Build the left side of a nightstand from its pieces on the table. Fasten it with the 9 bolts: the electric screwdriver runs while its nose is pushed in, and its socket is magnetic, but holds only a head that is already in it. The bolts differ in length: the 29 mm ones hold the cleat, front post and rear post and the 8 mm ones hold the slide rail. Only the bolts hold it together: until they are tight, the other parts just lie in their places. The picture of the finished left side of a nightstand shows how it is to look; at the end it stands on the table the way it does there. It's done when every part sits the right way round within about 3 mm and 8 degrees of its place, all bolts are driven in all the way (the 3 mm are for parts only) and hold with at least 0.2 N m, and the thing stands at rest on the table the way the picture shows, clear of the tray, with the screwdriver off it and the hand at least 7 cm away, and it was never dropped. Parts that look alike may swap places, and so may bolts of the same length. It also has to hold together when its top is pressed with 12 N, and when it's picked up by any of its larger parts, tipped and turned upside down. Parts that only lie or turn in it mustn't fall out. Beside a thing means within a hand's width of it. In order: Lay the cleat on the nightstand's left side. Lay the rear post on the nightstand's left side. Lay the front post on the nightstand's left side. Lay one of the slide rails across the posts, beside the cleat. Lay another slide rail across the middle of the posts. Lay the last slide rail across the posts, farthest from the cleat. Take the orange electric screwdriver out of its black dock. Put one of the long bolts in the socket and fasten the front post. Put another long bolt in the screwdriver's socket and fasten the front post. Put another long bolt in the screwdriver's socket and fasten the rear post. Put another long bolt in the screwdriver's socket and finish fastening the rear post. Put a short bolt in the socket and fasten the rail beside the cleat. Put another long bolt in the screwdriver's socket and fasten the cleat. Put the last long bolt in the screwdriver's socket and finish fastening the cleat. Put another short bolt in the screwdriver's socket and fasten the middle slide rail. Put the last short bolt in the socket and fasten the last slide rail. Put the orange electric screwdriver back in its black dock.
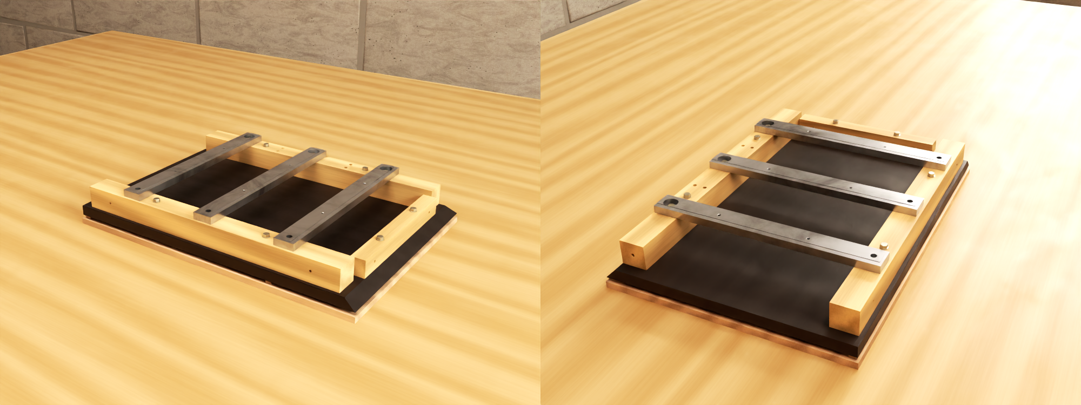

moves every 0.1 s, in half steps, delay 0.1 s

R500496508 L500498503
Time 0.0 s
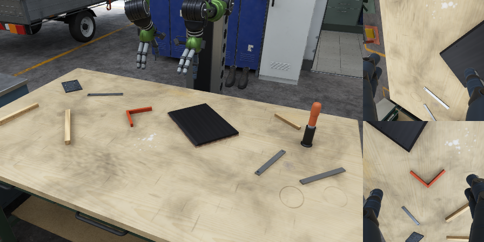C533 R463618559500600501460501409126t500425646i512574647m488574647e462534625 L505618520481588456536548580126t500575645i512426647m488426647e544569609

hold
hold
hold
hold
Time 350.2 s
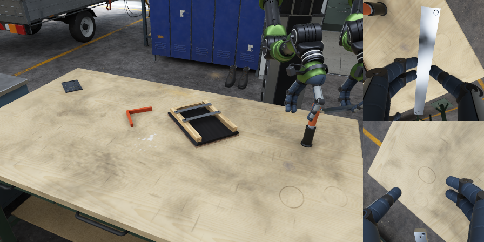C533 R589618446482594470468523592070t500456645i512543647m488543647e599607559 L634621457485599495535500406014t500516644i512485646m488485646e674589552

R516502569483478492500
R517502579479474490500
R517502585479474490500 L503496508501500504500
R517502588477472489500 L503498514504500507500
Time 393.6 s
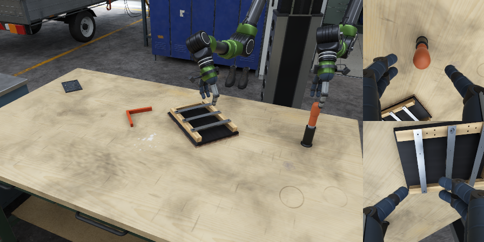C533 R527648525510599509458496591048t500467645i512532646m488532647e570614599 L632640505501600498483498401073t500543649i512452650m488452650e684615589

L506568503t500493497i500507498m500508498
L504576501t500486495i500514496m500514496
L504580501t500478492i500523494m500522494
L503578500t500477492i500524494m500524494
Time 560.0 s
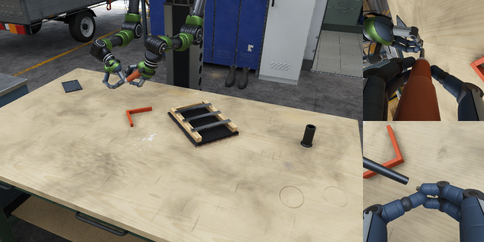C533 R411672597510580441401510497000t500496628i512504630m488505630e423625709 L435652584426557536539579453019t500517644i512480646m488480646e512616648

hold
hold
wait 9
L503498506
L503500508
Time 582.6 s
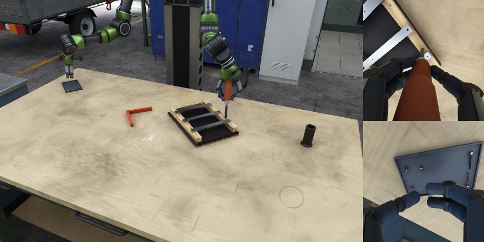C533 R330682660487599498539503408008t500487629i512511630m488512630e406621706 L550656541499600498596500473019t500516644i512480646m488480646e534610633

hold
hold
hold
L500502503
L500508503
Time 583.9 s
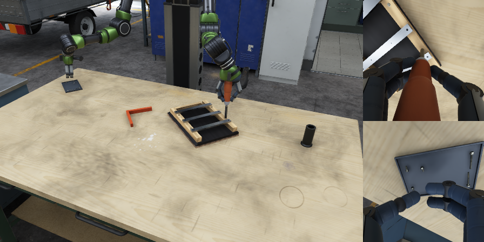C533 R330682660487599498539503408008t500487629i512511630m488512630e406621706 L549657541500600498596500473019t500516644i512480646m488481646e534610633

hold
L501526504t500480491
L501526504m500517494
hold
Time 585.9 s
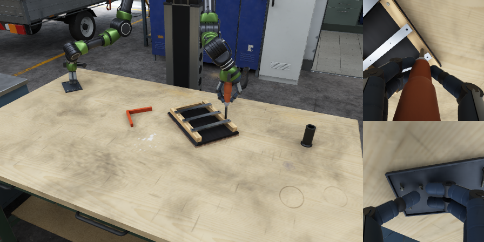C533 R333693661486599498539504408008t500487629i512511630m488512630e407621706 L549658541500600498596500473019t500516644i512479646m488481646e534610633

hold
hold
hold
hold
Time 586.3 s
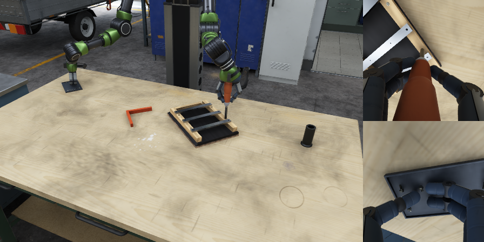C533 R333693661486599498539503408008t500487629i512511630m488512630e407621706 L549658541500600498596500473019t500516644i512479646m488481646e534610633

L501528504
hold
R503500497
R503502497
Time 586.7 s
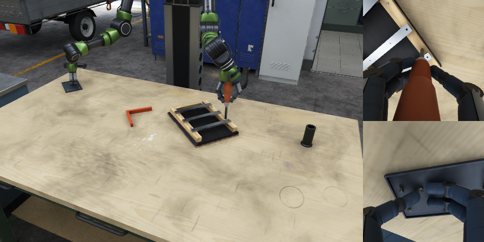C533 R333693661486599498539503408008t500487629i512511630m488512630e407621706 L549658541500600498596500473019t500516644i512479646m488481646e534610633

R501502499
R501502499
R501502499 L501528504
R501502499
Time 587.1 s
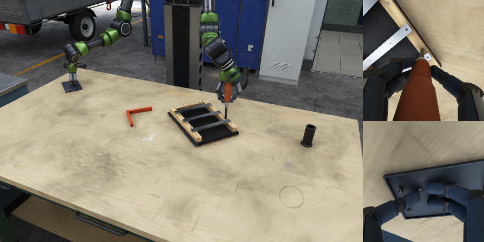C533 R333694661486599498539503408008t500487629i512511630m488512630e407621706 L549658541500600498596500473019t500516644i512479646m488481646e534610633

R503504500
Ri500501501
R501498499
L501528504
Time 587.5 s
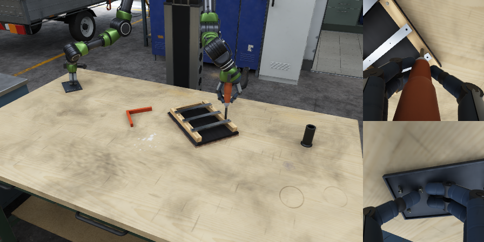C533 R333694661486599498539503408007t500487629i512511630m488512630e407621706 L550658541499600498596500473019t500516644i512479646m488481646e534610632

Rt500501501
hold
Ri500501501
Ri500501501
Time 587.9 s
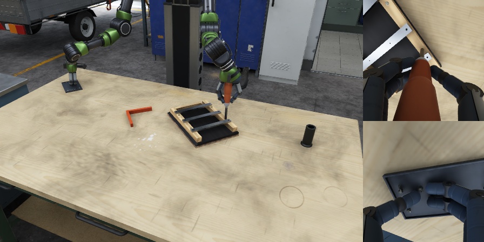C533 R333694661486599498539503408007t500488630i512512630m488512630e407621706 L550658541499600498596500473019t500516644i512479646m488481646e534610632

Rt500499500i500501501
R503500500 L500528506
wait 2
R503502500
Rt500504500i500497501m500497500
Rt500505500i500495500m500495500
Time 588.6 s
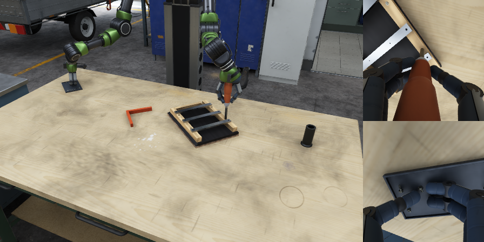C533 R333694661486599498539503408007t500488630i512511631m488511630e407621706 L550658541500600498596500473019t500516644i512479646m488481646e534610633

R504500499t500505500
Rt500505500i500495500m500495500
Rt500501500i500499500m500499500
R501500499t500503498i500498499m500498499
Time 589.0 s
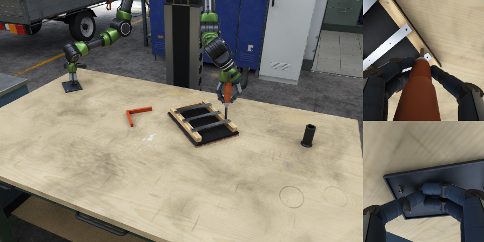C533 R333694661486599498539503408000t500493629i512506630m488506631e407621706 L550658541500600498596500473019t500516644i512479646m488481646e534610633

Rt500505497i500497498m500497498
Rt500505497
Ri500497499
Ri500497499m500497499
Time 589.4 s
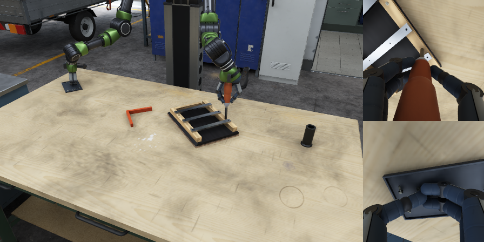C533 R333694661486599498539503408000t500496628i512505629m488505630e407621706 L550658541500600498596500473019t500516644i512479646m488481646e534610633

L501526504
R501496499t500503498 L500518506
R501492499 L500510506
R503488500 L500502506
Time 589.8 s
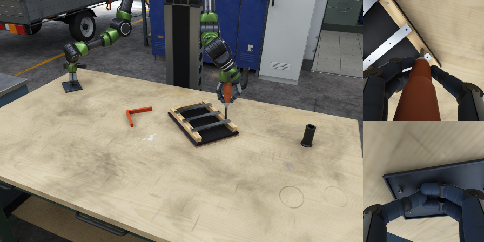C533 R333694661486599498539503408000t500496628i512505630m488504630e407621706 L550658541500600498596500473019t500516644i512479646m488481646e534610633

R503482500 L501494504
R500476500 L501486504
R497470500 L501478507
R490464499 L500472506
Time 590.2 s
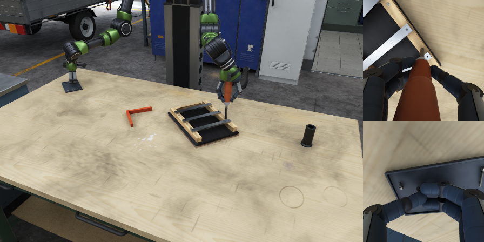C533 R333690660486599498539504408000t500496628i512505630m488504630e407621706 L550657541499600498596500473019t500516644i512479646m488480646e534611633

R486460497 L501460504
R482460496 L500452503
R480464494 L500450503
R483470494 L499452501
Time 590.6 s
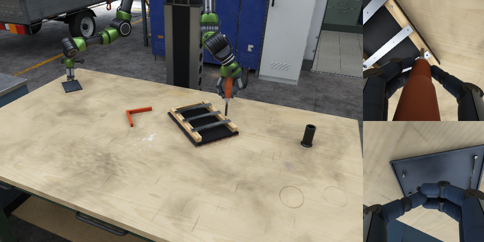C533 R330684660486599498539504408000t500496628i512505630m488504630e406621706 L550651541499600498596500473019t500516644i512479646m488480646e534610633

R486476494 L500460503
L501472501
R496492501
hold
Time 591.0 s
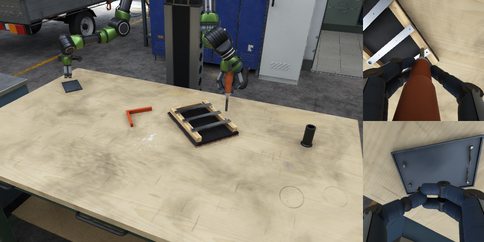C533 R328681659486599498539504408000t500496628i512505630m488504630e405620705 L550646541499600498596500473019t500516644i512479646m488480646e534609632

hold
L500496503
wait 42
L499496501
R504498496497504497500 L492496506500500503500
R508496489494506497500 L479496513500500506500
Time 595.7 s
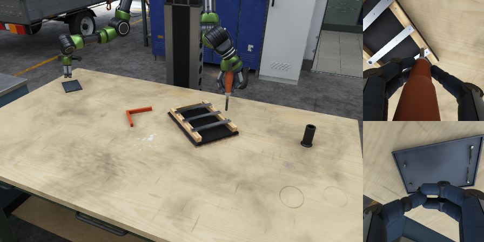C533 R328681659486599498539504408000t500496628i512505630m488504630e404620705 L550646541499600498596500473019t500516644i512479646m488480646e534609632

R515494479489514494500 L456496524499502510500
R524492470483520492500 L434496536497504514500
R531490460476528490500 L417498547497504520500
R535488453473532487500 L404498554497504523500
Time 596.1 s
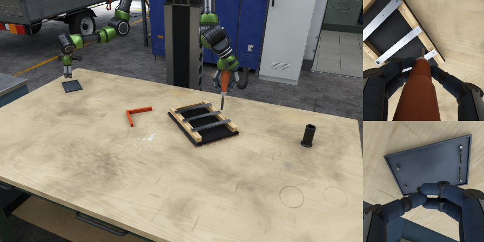C533 R331681655488599493531497405000t500496628i512505630m488504630e404619704 L542646545494600498596505472019t500516644i512479646m488480646e532612636

R537488449469534486500 L397498558497504525500
R539488446469534486500 L391498558497504525500
R539488446469534486500 L390500560497504525500
R541486448469534486500 L390500560497504525500
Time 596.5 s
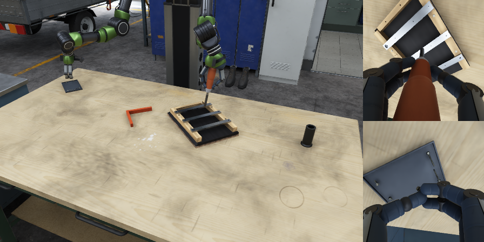C533 R337679646492597478513479403000t500496628i512505630m488504630e404619703 L525646554481598496594517469019t500516644i512479646m488480646e529617644

R541486448469534486500 L390498560497504525500
R541486448469534486500 L391498561497504525500
R544488447470534485500 L393498560497504525500
R544488447469534483500 L393500560497504525500
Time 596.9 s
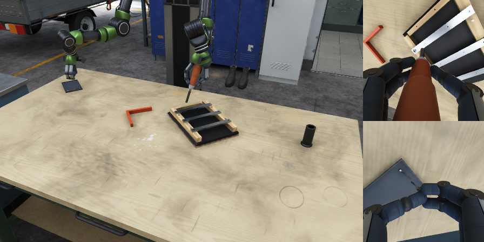C533 R343677637494593464492463407000t500496628i512505630m488504630e406620704 L507646563468594494590529467019t500516644i512479646m488480646e526621651

R544488450470534482500 L390498557497506525500
R545488452472532480500 L390498557497506525500
R546490456476530476500 L391500558496504527500
R551492460480526469500 L391500558496504527500
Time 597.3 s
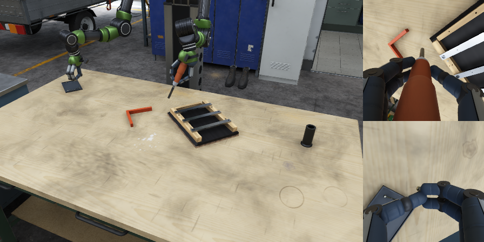C533 R350675628494587451472451417000t500496628i512505630m488504630e408621705 L489646572455589494584540464019t500516644i512479646m488481646e524623658

R554494466483524463500 L391500561496504527500
R555496470484522462500 L391500561497504525500
R555496473484520459500 L394500561497504525500
R556496474486520458500 L393500560497504525500
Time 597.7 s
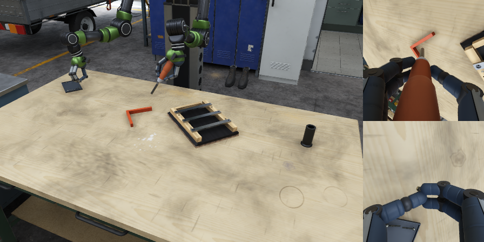C533 R359674622503582443452451427000t500496628i512505630m488504630e407621705 L471647581443582493577550461019t500516644i512479646m488481646e523625665

R558494473486520458500 L393500557497506525500
R556494471486520458500 L393502557496506527500
R556494471486520458500 L393502560496504527500
R556496471486520458500 L393502560496504527500
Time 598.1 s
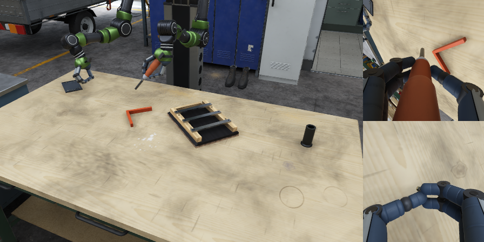C533 R368674617514575436433459437000t500496628i512505630m488504630e407621705 L453647590432573493569560458019t500516644i512479646m488481646e522626670

R559494471484520459500 L393500557497504525500
R559496471486520460500 L394500558496504524500
R559496471486520460500 L404504551497504523500
R558496473486520458500 L414506544497504520500
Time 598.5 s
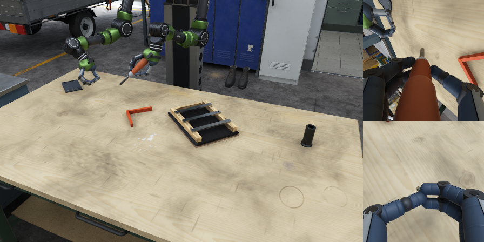C533 R377673612523566429419472448000t500496628i512505630m488504630e409622707 L436648599423563493559567456019t500516644i512479646m488481646e521627674

R559496474486520458500 L428508530
R558496473486520458500 L446512517499502510500
R555496473486520460500 L460514509
R551496474487518465500 L470516504
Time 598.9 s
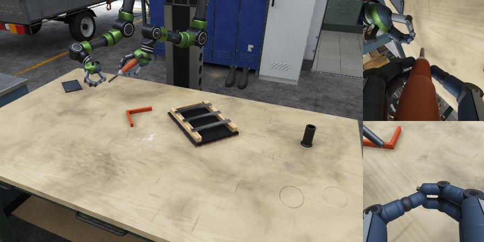C533 R387673608528555421409489460000t500496628i512505630m488504630e412623708 L424649603418557494553571454019t500516644i512479646m488481646e519626674

R542496480489514472500 L479512502
R532498487493510479500 L486508500
R520498491496506487500i500497499
R511498497 L497500500
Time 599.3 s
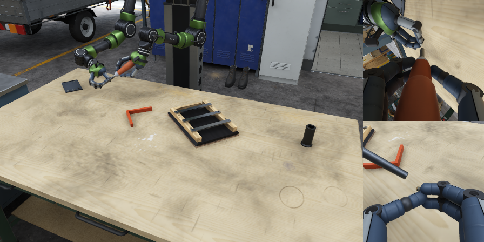C533 R393672604530546416406501467000t500496628i512505630m488504630e413624709 L420652603418556494553572454019t500516644i512479646m488481646e518626673

R506498500497502497500
hold
Rm500497499
hold
